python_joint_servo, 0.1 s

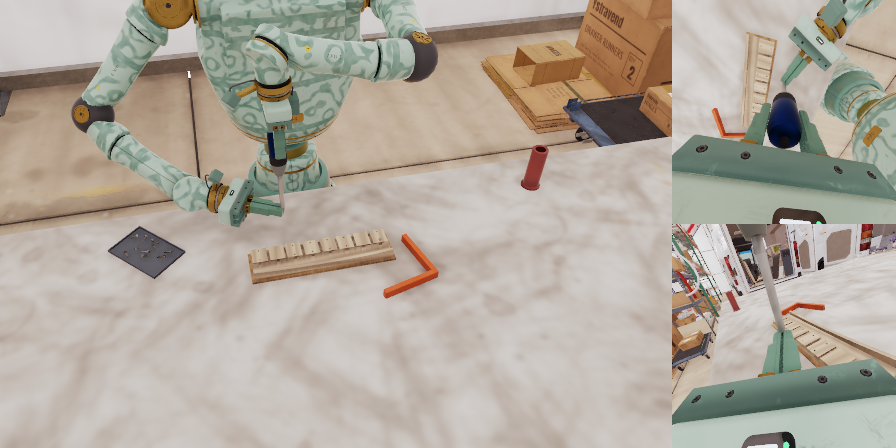R joints 19 48 -57 103 -14 25 -145, 400 -76 844, 42 91 -6, 91 -42 -1, 2. L joints 92 1 -78 92 130 -129 47, 406 -65 1020, -1 0 -100, -100 -1 1, 37. Torso joints 318. Base. Camera 1365 -165 1711, -71 16 -69, 22 98 0
right.servo_j([0.337, 0.829, -1.002, 1.800, -0.246, 0.442, -2.535])
right.gripper.move(0.002)
left.servo_j([1.597, 0.010, -1.356, 1.614, 2.275, -2.246, 0.824])
left.gripper.move(0.037)
torso.move(0.318)
base.move(0.000, 0.000, 0.000)

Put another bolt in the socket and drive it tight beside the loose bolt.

right.servo_j([0.334, 0.827, -0.997, 1.800, -0.247, 0.451, -2.541])
right.gripper.move(0.000)
left.servo_j([1.592, 0.014, -1.353, 1.623, 2.266, -2.242, 0.822])
left.gripper.move(0.027)
